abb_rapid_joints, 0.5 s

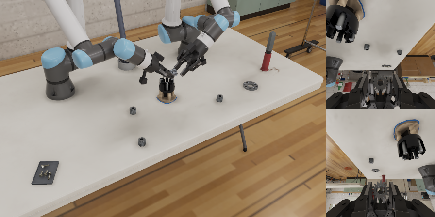R joints 9 6 120 135 41 -77, 495 -34 223, 0 76 -65, -100 0 1, 31. L joints 8 6 120 135 41 -77, 496 37 223, 0 -77 -64, 100 0 0, 46. Camera 1531 -727 985, -66 43 -61, 54 84 1
T_ROB_R: MoveAbsJ [8.6,5.6,119.5,135.1,40.9,-76.6], vmax, fine, tool0;
T_ROB_R: g_MoveTo 31.5;
T_ROB_L: MoveAbsJ [8.5,5.7,119.6,135.1,41.1,-76.9], vmax, fine, tool0;
T_ROB_L: g_MoveTo 46.4;

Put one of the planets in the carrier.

T_ROB_R: MoveAbsJ [8.6,5.6,119.6,135.1,40.8,-76.7], vmax, fine, tool0;
T_ROB_R: g_MoveTo 20.2;
T_ROB_L: MoveAbsJ [9.8,6.8,119.3,137.9,40.7,-74.7], vmax, fine, tool0;
